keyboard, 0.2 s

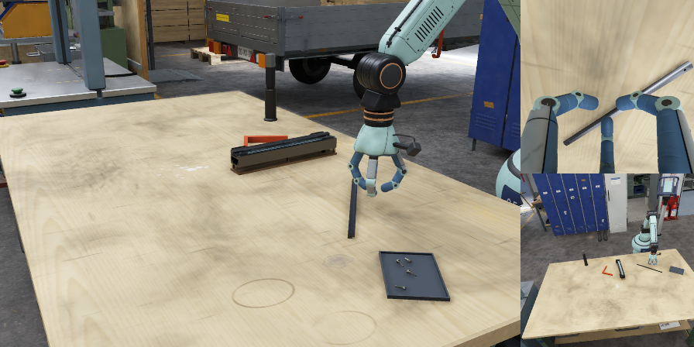R 236 445 1099, 1 100 0, -98 1 -18, 28, tips 0 -22 133, 19 11 133, -19 11 132. Base. Camera 489, 0 34 94, 100 1 0

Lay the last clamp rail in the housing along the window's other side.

> a4 f1 s1 e14
